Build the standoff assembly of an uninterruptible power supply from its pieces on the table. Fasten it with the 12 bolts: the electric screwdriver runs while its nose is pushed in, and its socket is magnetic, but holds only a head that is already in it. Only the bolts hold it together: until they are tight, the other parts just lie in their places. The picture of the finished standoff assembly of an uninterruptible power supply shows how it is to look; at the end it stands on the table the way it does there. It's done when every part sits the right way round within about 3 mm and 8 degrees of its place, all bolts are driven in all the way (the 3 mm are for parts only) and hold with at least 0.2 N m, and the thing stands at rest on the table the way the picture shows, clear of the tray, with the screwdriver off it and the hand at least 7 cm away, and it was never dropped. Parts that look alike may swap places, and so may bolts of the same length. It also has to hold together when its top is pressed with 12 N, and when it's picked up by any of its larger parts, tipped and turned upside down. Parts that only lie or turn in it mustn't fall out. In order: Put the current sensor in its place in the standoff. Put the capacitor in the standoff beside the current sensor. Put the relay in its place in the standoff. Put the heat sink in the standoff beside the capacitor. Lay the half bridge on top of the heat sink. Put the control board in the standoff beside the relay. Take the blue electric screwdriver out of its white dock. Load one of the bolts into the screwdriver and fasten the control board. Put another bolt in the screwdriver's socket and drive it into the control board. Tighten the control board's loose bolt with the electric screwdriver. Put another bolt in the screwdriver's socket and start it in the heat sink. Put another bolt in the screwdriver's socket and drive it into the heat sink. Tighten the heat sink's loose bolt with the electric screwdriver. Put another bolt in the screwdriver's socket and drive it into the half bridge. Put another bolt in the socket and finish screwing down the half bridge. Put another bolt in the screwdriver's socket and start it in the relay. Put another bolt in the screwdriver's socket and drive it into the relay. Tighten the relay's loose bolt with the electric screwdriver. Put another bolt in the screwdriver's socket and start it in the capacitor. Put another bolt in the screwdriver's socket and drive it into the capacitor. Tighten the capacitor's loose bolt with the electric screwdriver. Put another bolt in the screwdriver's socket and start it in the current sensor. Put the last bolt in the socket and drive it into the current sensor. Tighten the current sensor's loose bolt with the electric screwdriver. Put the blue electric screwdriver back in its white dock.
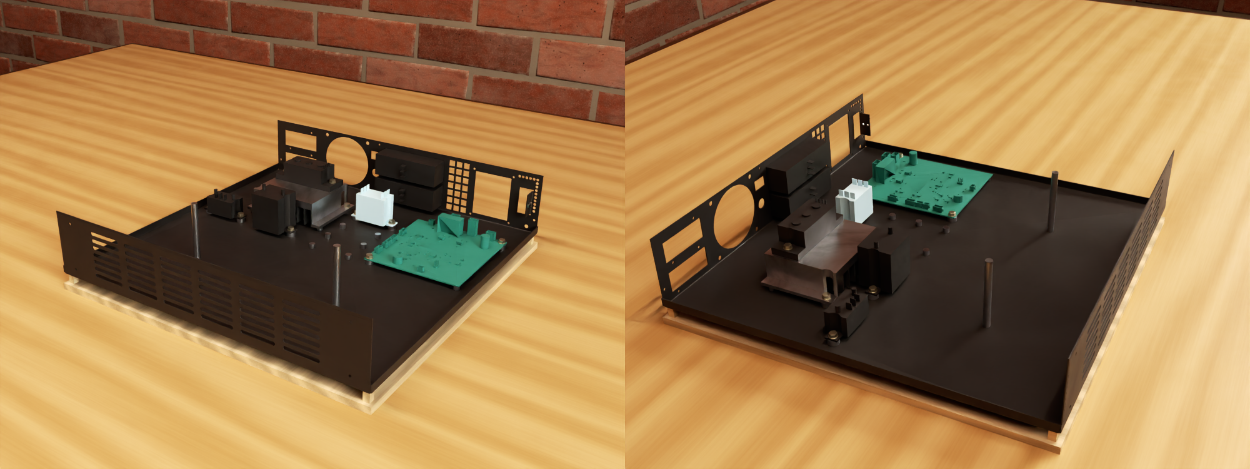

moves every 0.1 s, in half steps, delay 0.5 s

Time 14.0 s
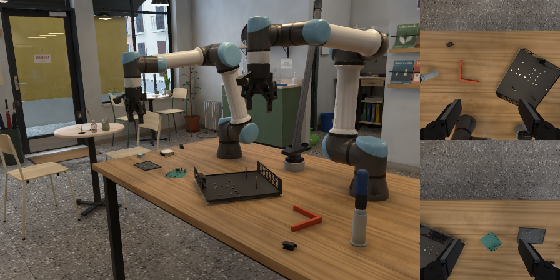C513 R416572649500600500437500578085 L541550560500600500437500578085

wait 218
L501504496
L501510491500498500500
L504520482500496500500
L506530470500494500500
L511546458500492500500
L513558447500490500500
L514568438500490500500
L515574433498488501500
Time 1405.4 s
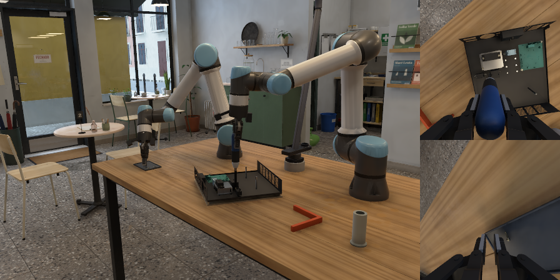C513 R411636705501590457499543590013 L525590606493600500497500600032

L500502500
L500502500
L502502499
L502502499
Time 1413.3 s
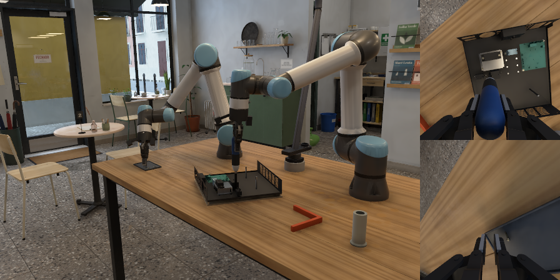C513 R411636705501590457499543590013 L525593605493600500497499600032

hold
L500502500
L502496499
hold
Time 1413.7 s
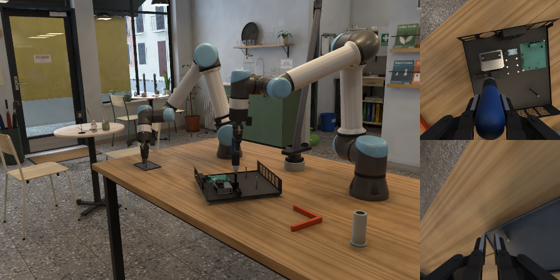C513 R411636705501590457499543590013 L525593606493600500497500600032

hold
hold
hold
hold
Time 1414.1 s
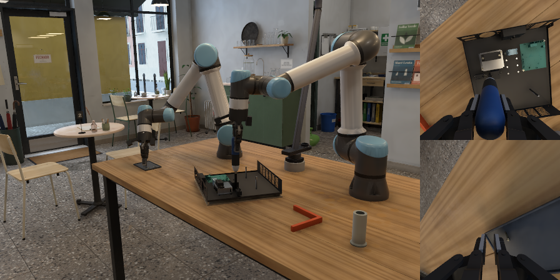C513 R411636705501590457499543590013 L525593606493600500497500600032

hold
hold
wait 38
L500500500
L500496500
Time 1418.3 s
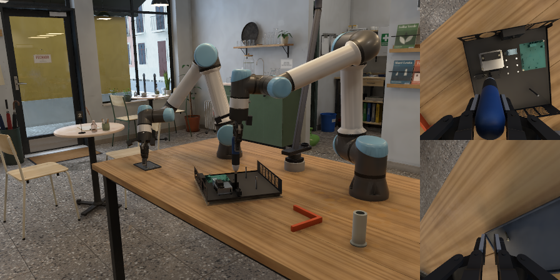C513 R411636705501590457499543590013 L525593606493600500497500600032

L501492497
L501480496
L500468494
L500458494
L501454491
L500454494
L494456500501500502500
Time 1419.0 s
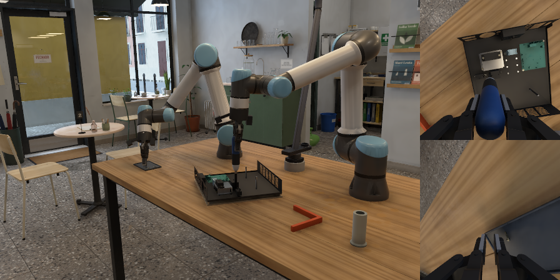C513 R411636705501590457499543590013 L525592605492600500497500600032

L486464515502500506500
L480474533502500512500
L467484552502500518500
L459492570504500522500
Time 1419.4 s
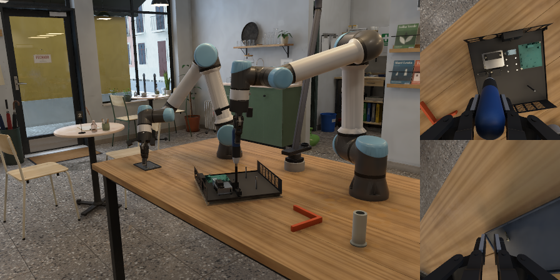C513 R410636705501590457499543590013 L525583604493600499497500600032

L454498580506500523500
L449498586507500525500
L446500589506500528500
L447502591506502528500
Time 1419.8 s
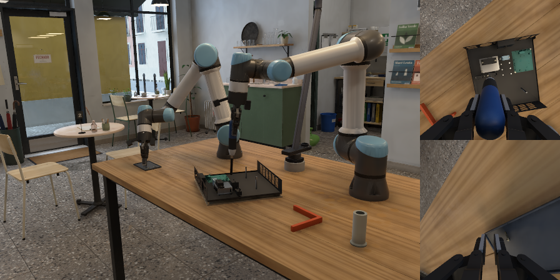C513 R411636705501590457499543590013 L521577609486599501497499600032

L448502593506502528500
L448500593506500528500
L448500588506500528500
L450502587507500527500
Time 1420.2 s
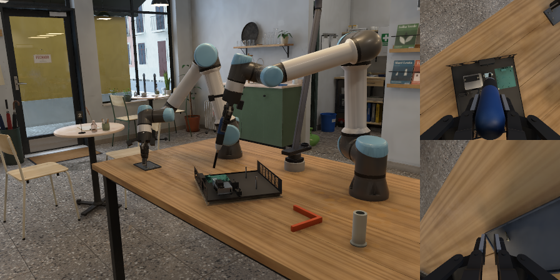C513 R411636705501590457499543590013 L511576626470595504497495600032

L449504586507500527500
L451506579505502526500
L456510566505502520500
L459514553503500516500
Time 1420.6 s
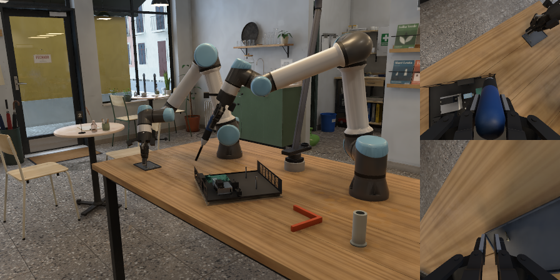C513 R411636705501590457499543590013 L499576646451587507499492600032

L467514533502500512500
L478514516503500508500
L486510509
L493508505
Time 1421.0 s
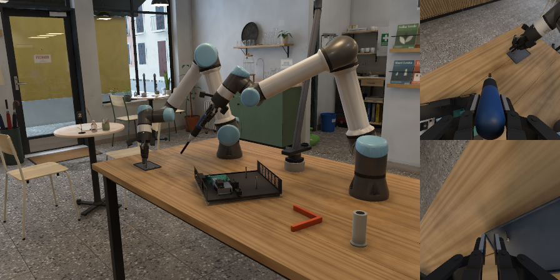C513 R411636705501590457499543590013 L488578664437577510501488599032

hold
L499500498
hold
hold
